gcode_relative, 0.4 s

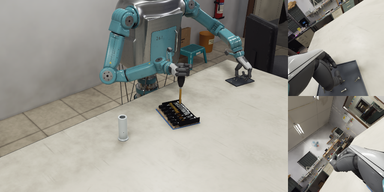R 513 -165 228, 86 50 10, 49 -87 6, 0, tips 36 63 102, 19 34 72, 5 33 71. L 490 315 20, -2 -18 -98, -98 -19 6, 3, tips 17 -34 106, 18 -60 108, 6 -44 74. Base. Camera 1350 -1232 823, -65 58 -48, 67 75 0

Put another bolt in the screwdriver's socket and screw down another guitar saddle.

T1 G91 G1 X-1.2 Y0.5 Z-4.5
T2 G91 G1 X0.0 Y0.0 Z0.0 A0.0 B0.0 C0.0 S2.3
